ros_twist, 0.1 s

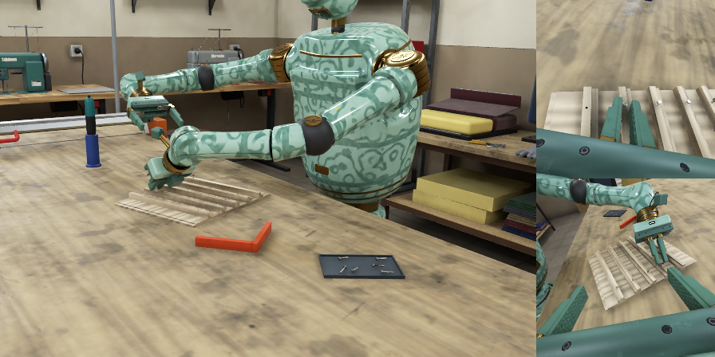R 534 -278 166, 0 92 -40, 100 0 0, 110. L 631 -110 40, 6 -78 -63, -100 -8 0, 11. Base. Camera 1206 1175 439, -57 -78 -26, -81 58 2

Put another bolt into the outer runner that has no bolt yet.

right_twist: {linear: {x: 0.000, y: 0.000, z: 0.000}, angular: {x: 0.00, y: 0.00, z: 0.00}}
right_gripper: {position: 0.110}
left_twist: {linear: {x: -0.005, y: 0.012, z: 0.010}, angular: {x: 0.00, y: 0.00, z: 0.00}}
left_gripper: {position: 0.021}
cmd_vel: {linear: {x: 0.000, y: 0.000}, angular: {z: 0.00}}
